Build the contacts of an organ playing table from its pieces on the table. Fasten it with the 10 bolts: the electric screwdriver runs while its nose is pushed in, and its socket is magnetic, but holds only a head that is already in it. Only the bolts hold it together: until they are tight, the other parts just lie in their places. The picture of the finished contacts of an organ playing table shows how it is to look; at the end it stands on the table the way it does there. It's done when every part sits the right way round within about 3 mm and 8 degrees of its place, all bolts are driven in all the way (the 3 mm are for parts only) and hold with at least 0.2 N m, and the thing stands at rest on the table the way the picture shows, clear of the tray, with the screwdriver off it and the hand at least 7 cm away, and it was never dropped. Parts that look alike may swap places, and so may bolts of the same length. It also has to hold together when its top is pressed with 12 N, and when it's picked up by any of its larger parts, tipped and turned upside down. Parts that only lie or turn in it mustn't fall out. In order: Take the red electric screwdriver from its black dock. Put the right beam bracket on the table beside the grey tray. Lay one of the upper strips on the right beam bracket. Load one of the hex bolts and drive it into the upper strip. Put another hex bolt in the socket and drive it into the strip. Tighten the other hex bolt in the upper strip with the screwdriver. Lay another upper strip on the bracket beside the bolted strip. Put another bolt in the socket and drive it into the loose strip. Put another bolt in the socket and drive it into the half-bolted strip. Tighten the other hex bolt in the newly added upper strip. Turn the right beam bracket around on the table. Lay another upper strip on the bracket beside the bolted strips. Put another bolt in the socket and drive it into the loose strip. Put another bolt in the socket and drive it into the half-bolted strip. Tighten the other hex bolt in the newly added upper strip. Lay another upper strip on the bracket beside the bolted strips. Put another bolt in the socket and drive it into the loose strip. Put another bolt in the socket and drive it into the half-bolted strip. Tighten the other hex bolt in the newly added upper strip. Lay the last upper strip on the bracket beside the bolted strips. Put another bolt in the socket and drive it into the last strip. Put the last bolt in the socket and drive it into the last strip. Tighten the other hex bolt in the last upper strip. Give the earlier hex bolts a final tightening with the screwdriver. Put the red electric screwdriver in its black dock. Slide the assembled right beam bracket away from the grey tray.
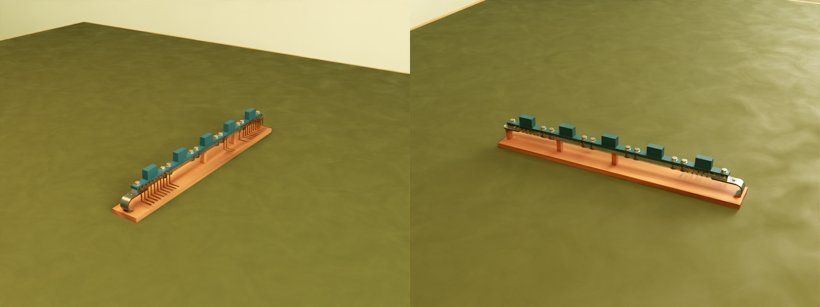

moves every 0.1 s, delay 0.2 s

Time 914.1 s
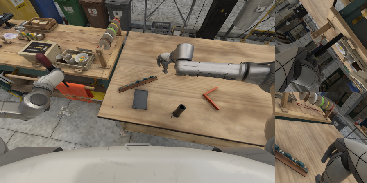C559 R541640373501600501459499591021t515525622i517577623m507547580r489543571e623576301 L388612346432507572427489432000t524431612i522455568m506457569r489459563e348540265 E500558

B489451501
B488447500
B487443500
B486440500
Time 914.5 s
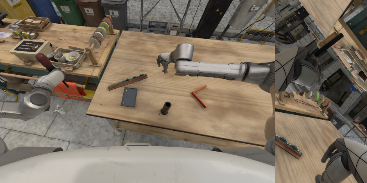C559 R539632378501600501458499591021t515525622i517577623m507547580r489543571e620568306 L386604349431507572428489432000t524431612i522455568m506457569r489459563e346532268 E500558

B486437500
B485435500
Lm500493496 B485432500
B484430500
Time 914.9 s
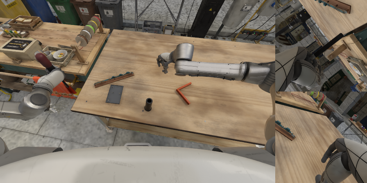C559 R542638375501600501458499591021t515525622i517577623m507547580r489543571e624574304 L390609346431507572428489431000t524431612i522455568m506457569r489459563e349538265 E500558

B484429501
B484429501
B484428500
B483427500
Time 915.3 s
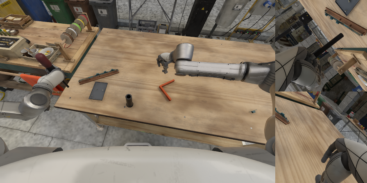C558 R541635376501600501458499591021t515525622i517577623m507547580r489543571e621570304 L388606347431507572428489432000t524431612i522455568m506457568r489459563e347534267 E500558

Lm500492497 B484428500
B484429500
Li500499499 B484430500
B484432501
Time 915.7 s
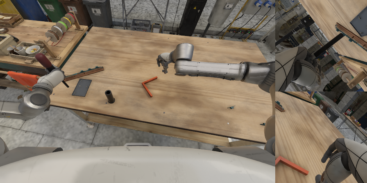C559 R540636380501600501459499591021t515525622i517577623m507547580r489543571e620571308 L388607352431507572427489432000t524431612i522455568m506457569r489459563e346535272 E500558

B485433501
R500499499 B486436500
Li500500499 B486439500
B487442500
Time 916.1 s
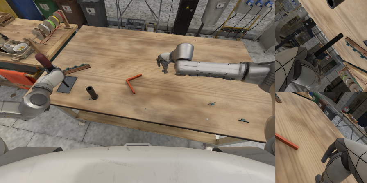C559 R543637376501600501457499590021t515525622i517577623m507547580r489543571e625573306 L391608345430507571429489431000t524431612i522455568m506457569r489459563e351537264 E500558

B488445500
Lr499498497 B488449500
B489453500
B490458500
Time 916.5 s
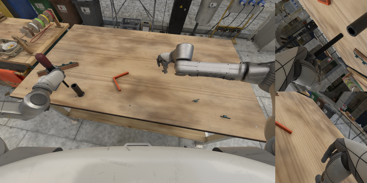C558 R542637379501600501457499590021t515525622i517577623m507547580r489543571e624573309 L390608349430507571429489431000t524431612i522455568m506457569r489459563e350537268 E500558

B492462501
B493467501
Lr500498497 B494472500
B495477500
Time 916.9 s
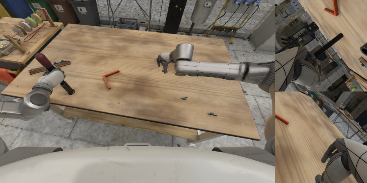C558 R542638377501600501459499591021t515525622i517577623m507547580r489543571e624574305 L389609349431507572427489432000t524431612i522455568m506457569r489459563e349538269 E500558

B496482500
B497488500
B498494500
hold
